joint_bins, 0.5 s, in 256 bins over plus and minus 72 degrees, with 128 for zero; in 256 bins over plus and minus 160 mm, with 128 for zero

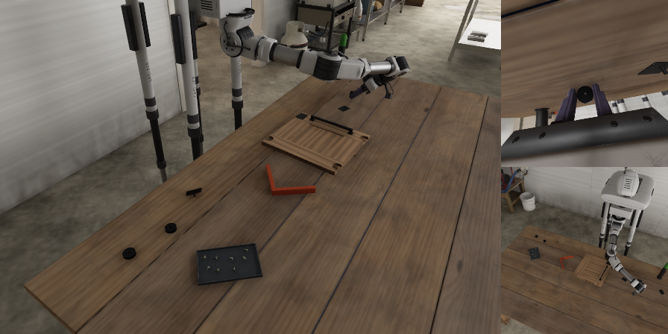R joints -2 84 -96 62 -53 101 65, 627 351 18, -69 -1 -72, 1 -100 0, 30. Torso joints 556. Base. Camera 1027 -1084 672, -44 66 -60, 83 56 0

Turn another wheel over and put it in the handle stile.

136 140 125 158 110 106 144 57 128 128 128 128
